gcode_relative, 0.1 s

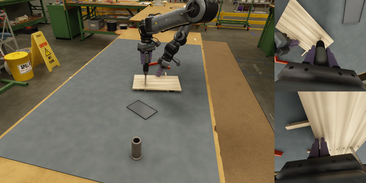R 262 -88 36, 37 9 -93, -23 97 0, 8. L 320 53 183, -1 1 -100, 68 73 0, 34. Base. Camera 83 1053 626, 24 -81 -54, -96 -28 1

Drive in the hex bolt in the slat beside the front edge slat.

T1 G91 G1 X0.0 Y0.0 Z0.0 A0.0 B0.0 C0.0 S9.0
T2 G91 G1 X0.0 Y0.0 Z0.0 A0.0 B0.0 C0.0 S24.5
